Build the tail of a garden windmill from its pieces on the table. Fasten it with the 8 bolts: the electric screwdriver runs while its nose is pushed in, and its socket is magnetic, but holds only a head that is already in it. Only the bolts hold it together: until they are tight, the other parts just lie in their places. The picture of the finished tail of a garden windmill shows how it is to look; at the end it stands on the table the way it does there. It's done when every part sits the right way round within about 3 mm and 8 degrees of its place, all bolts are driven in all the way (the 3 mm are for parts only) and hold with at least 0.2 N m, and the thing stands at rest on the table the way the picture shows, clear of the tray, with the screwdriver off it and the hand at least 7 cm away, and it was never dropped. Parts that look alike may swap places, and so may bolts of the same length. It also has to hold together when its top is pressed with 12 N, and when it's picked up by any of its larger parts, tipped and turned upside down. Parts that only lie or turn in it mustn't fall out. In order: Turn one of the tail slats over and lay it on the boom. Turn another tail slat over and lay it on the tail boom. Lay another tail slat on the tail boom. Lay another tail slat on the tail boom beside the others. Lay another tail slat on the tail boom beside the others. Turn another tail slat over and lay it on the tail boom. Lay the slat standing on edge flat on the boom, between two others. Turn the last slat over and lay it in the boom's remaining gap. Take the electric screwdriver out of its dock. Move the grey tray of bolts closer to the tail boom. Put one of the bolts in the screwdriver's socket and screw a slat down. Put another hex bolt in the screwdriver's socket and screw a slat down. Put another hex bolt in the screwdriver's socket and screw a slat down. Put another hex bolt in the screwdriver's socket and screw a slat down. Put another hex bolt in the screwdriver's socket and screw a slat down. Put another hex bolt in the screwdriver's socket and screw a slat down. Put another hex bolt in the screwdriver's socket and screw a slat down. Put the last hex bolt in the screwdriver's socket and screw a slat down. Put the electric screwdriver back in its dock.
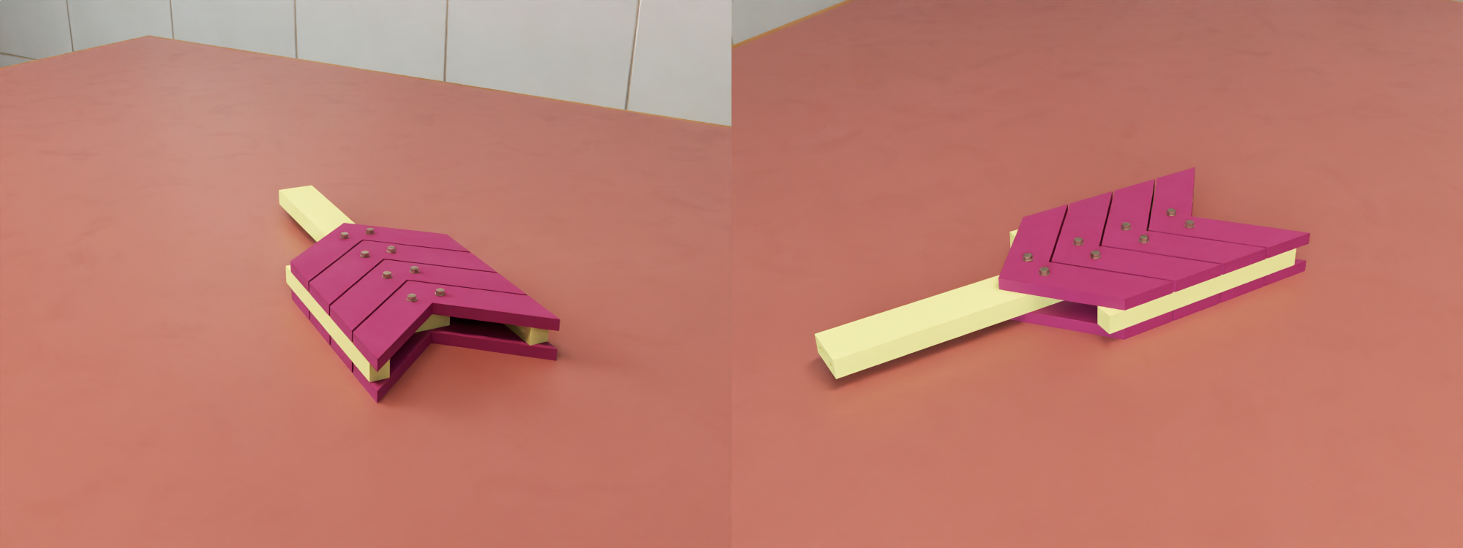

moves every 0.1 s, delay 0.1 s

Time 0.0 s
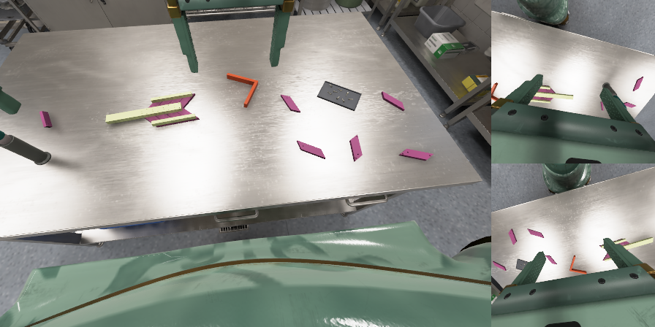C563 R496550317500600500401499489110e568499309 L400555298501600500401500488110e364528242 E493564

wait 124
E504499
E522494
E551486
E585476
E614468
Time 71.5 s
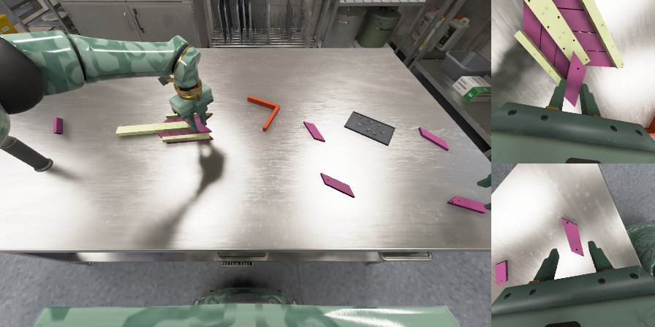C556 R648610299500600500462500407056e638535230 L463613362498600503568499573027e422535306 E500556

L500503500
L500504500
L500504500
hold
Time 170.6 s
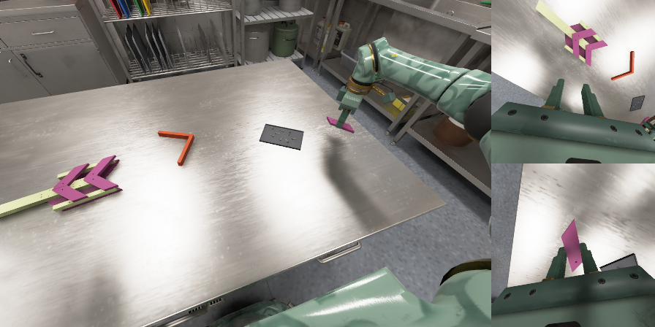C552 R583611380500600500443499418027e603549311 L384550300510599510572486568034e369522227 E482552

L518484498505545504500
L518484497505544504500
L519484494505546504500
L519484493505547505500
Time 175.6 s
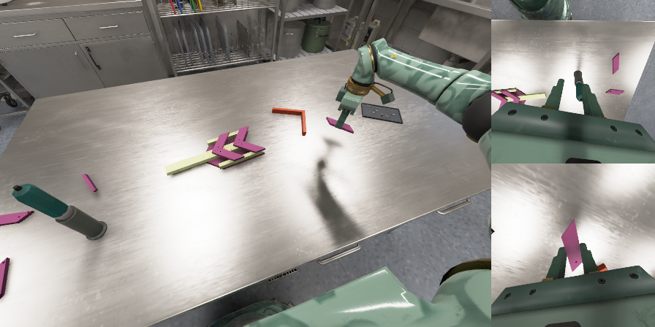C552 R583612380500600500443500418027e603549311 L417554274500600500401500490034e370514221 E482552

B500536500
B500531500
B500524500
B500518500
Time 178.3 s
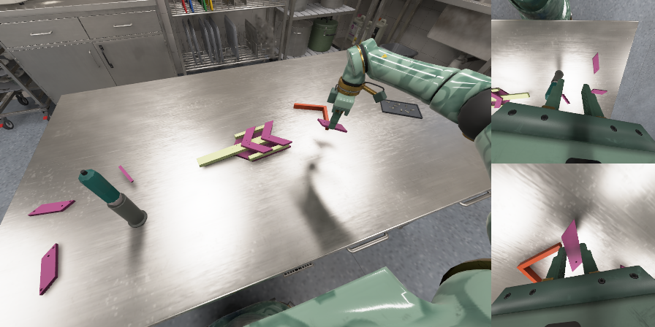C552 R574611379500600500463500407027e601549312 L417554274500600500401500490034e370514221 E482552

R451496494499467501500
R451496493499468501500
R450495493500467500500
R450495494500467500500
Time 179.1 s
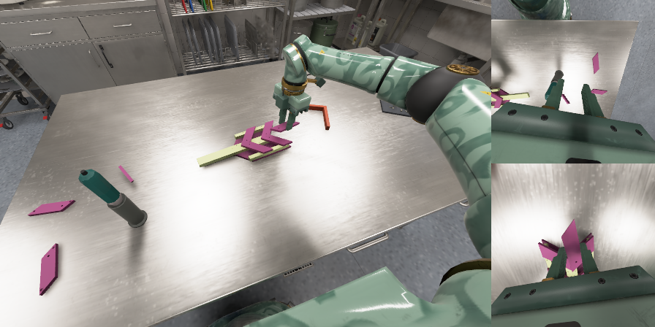C552 R531608374500600499557499418027e581547322 L417554274500600500401500490034e370514221 E482552

R452496494500468500500
R453498493500469501500
R457501494501473501500
R463505496501479501500
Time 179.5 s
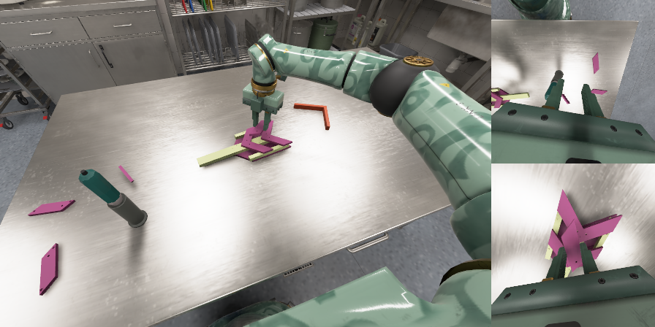C552 R510607372500600498589499454027e565545325 L417554274500600500401500490034e370514221 E482552

R473510497500488500500
R480513497500495500500
R487510498
R492506498
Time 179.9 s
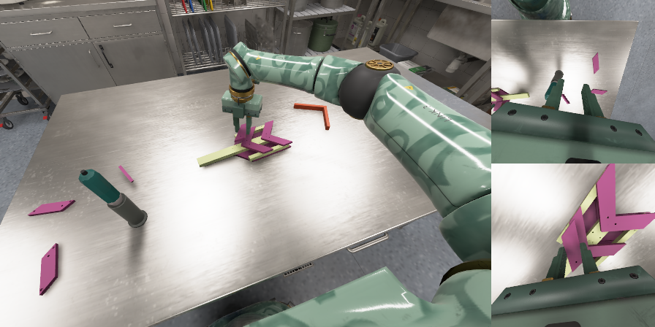C552 R497611370501600499597499474027e552547325 L417554274500600500401500490034e370514221 E482552

R496503498
hold
hold
R501499500500499500500
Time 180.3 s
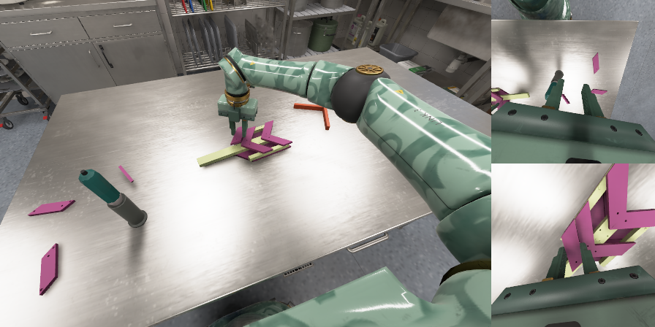C552 R495613370501600499597499474027e550548325 L417554274500600500401500490034e370514221 E482552

hold
hold
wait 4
R500500499
R499501498
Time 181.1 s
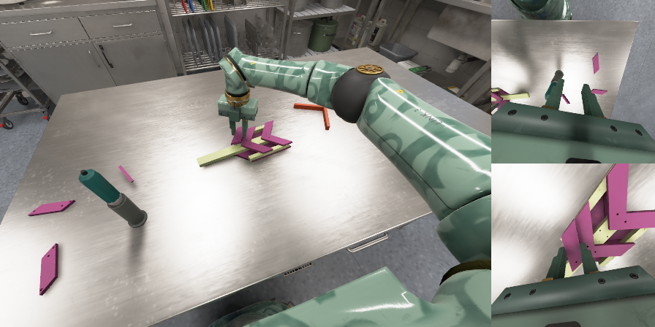C552 R495613370501600499597499475027e550548325 L417554274500600500401500490034e370514221 E482552

R499501497500499500500
R499501496501498500500
R500501497
hold
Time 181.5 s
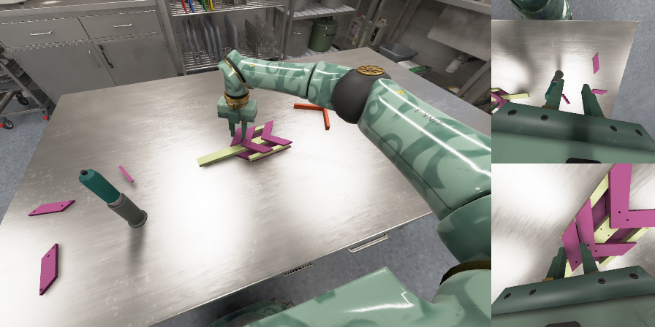C552 R494614369501600500597499477027e551548325 L417554274500600500401500490034e370514221 E482552

hold
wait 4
R500501499
R500504500
R500504500
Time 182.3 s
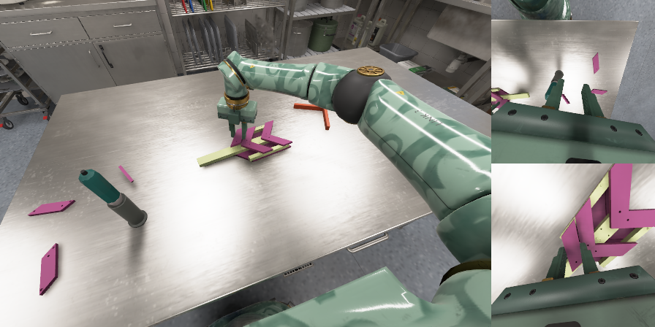C552 R494615369501600500597499477027e551549325 L417554274500600500401500490034e370514221 E482552

R500503499
R501502499
R501502500
hold
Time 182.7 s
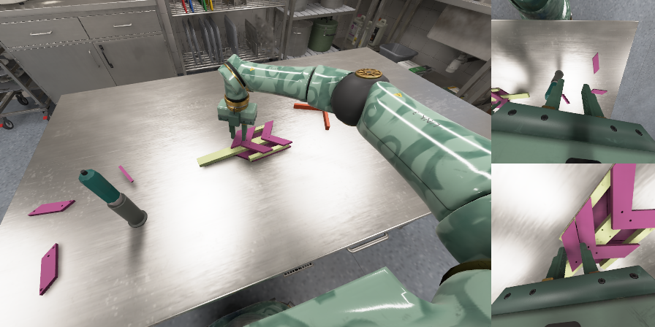C552 R495616369501600500597499477027e551550325 L417554274500600500401500490034e370514221 E482552

hold
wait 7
R499499500
hold
hold
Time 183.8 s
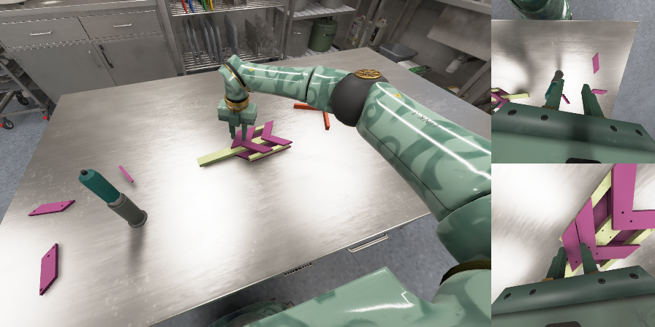C552 R494617369501600500597499477027e550550325 L417554274500600500401500490034e370514221 E482552

hold
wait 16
R500499499500500500514
R500499499500500500507
hold
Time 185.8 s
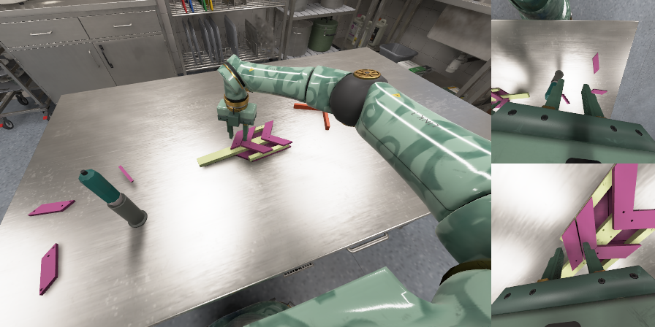C552 R494616369501600500597499477041e550550325 L417554274500600500401500490034e370514221 E482552

R501499500
hold
hold
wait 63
L500500499500500500522
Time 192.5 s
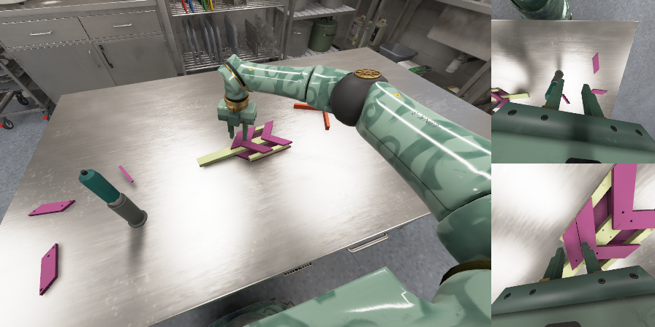C552 R494616369501600499597499477034e550550325 L417554274500600500401500490034e370514221 E482552

R500498499 L498504499500499500500
R500495499 L496510499500497500500
R500491500 L491520498500495500500
R500487500 L485530498500493500500
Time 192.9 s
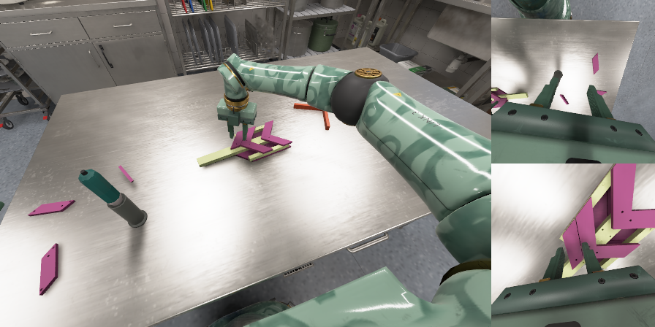C552 R494615369501600500597499477034e551549325 L416556274500600500401500488056e370515221 E482552

R500486499 L481537497500492500500
R500486499 L479541496500491500500
R500489499 L479543497501490500500
R500492499 L479543498501489500500
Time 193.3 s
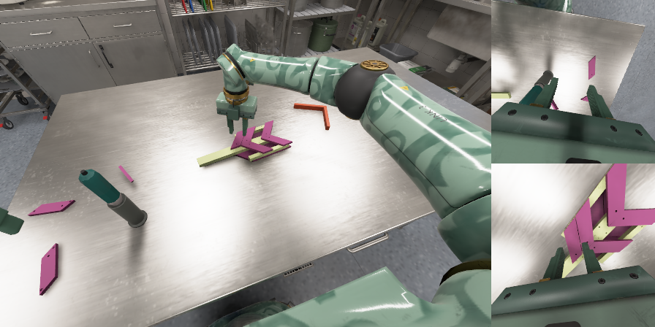C552 R494610369501600500597499477034e551546325 L408572273501600499403501476056e367525215 E482552

L478544498500489501500
L477545498500489501500
L477544498501489500500
L477542498501490500500
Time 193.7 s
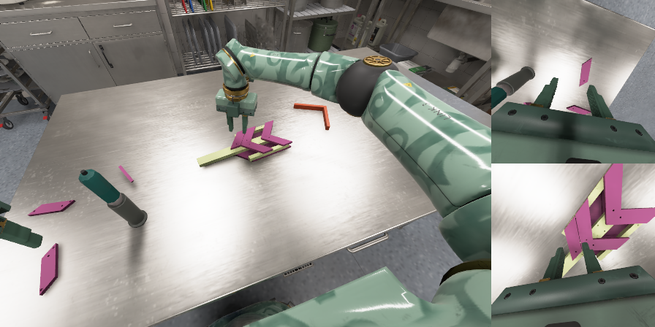C552 R494608369501600500597499477034e552545325 L398592273501600499408500460056e365533208 E482552

L479536498500492501500
L482529498500495501500
L487519499501497500500
L493510498
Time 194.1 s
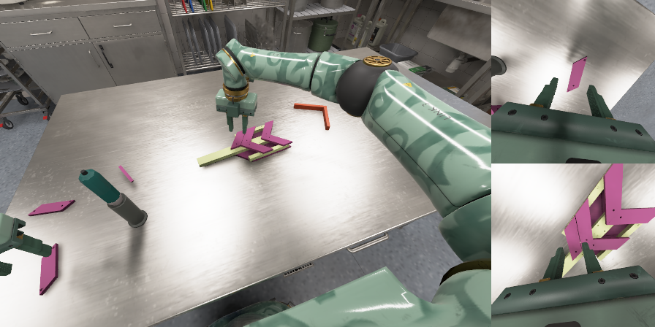C552 R494608369501600500597499477034e552545325 L389609272500600499414500449056e365538206 E482552

L497503498
hold
hold
hold
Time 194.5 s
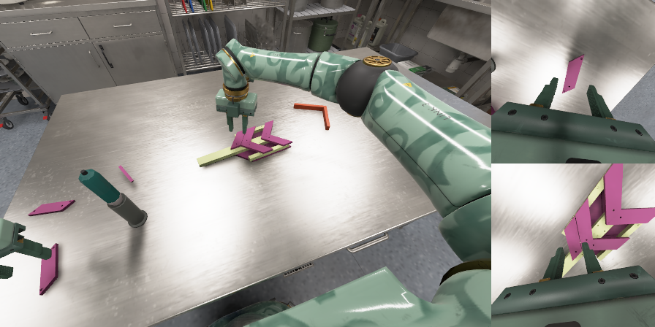C552 R494608369501600499597499477034e552545325 L387612271501600500415501448056e365539204 E482552

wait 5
L500501500500500500484
L500504501
L500507503
L499512506
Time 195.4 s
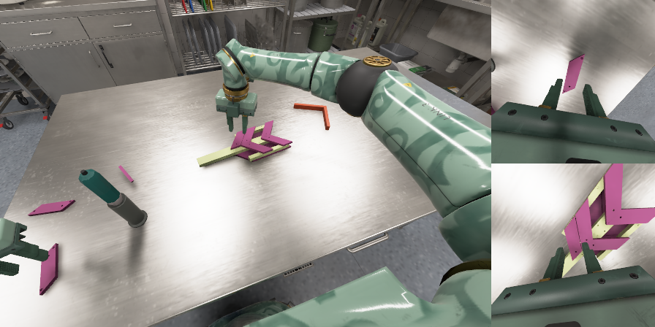C552 R494608369501600500597499477034e551545325 L387613272501600500414501448040e365539205 E482552

L498515507e500499511
L498515506501500501500
L499513504
L500512502
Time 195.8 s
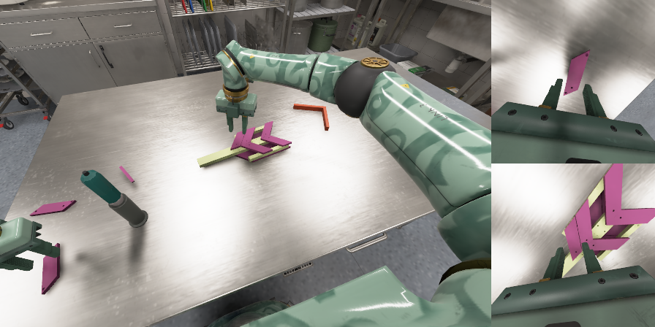C552 R494609369501600500597499477034e551546325 L386620275500600500415500448040e365540210 E482552

L500508501
L500504500
L500502499
hold
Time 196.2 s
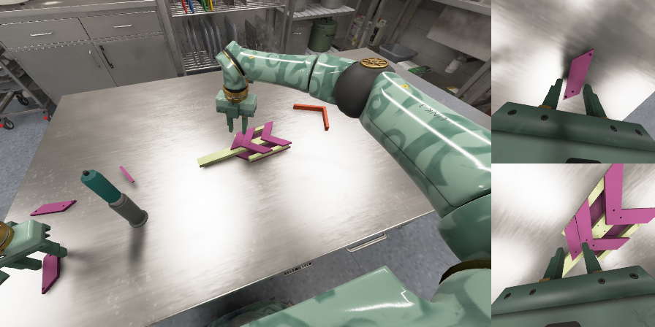C552 R494609369501600499597499477034e551546325 L386624276500600500415500448040e365542212 E482552

hold
L500499500500500500460
hold
hold
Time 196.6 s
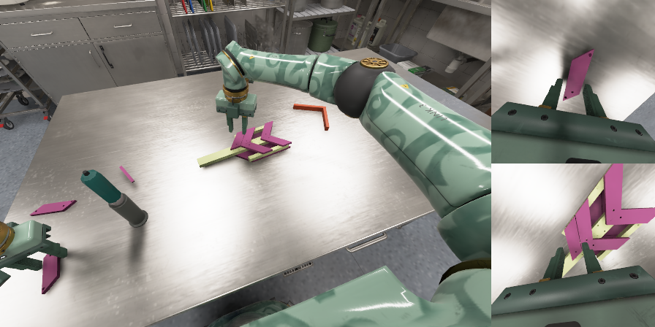C552 R494609369501600500597499477034e551546325 L386624276500600500415500448033e365542212 E482552

hold
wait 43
R500497498499498501512 L500497500
R499492495499495504500 L500493500
R498485489498490510500 L501488500
